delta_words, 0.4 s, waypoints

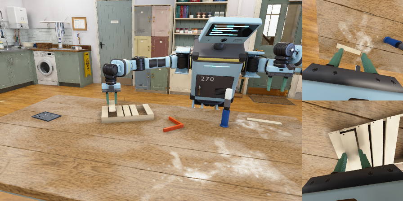R -239 403 1199, 0 100 1, 98 0 21, 36. L 676 260 1051, 0 100 1, -97 0 23, 56. Base. Camera 491, 1 31 95, 100 -2 0

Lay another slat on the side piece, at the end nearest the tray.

R left 2 down 23 away 8 tipnear 1 close 36 B500500500
